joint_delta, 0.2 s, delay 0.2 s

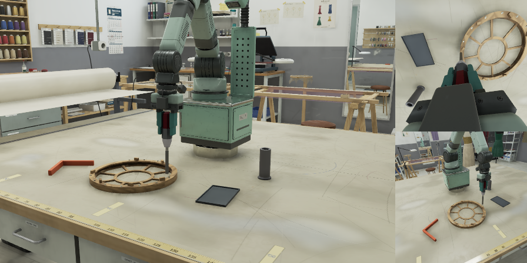R joints -18 35 -7 111 6 33 -4, 446 70 190, 3 -1 -100, 21 -98 1, 32. Camera 1460 827 465, -83 -52 -22, -53 85 0

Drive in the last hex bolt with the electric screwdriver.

R509514507488506512493468
